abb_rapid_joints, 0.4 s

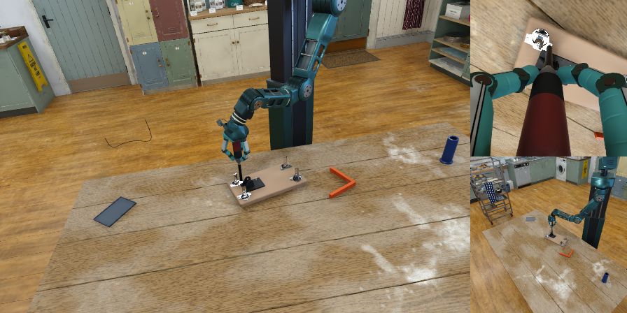R joints 88 26 83 -19 -72 -153, 56 -506 159, -2 -1 -100, 43 90 -2, 24, tips 0 -21 152, 16 9 151, -18 10 152. Torso joints 755. Base. Camera 897 -1123 870, -67 48 -56, 64 76 -11
MoveAbsJ [88.4,25.8,82.9,-19.1,-72.2,-153.3], vmax, fine, tool0;
g_MoveTo 23.6;
Set_thumb [0.0,-20.9,151.8];
Set_index [16.4,9.5,151.0];
Set_middle [-17.7,10.2,151.8];
Set_torso [754.9];
Set_base [0.0,0.0,0.0];

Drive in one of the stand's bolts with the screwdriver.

MoveAbsJ [88.5,27.3,87.6,-18.5,-78.0,-155.4], vmax, fine, tool0;
g_MoveTo 9.1;
Set_thumb [0.0,0.6,140.5];
Set_index [-7.9,-7.1,133.7];
Set_middle [9.4,-5.8,133.7];
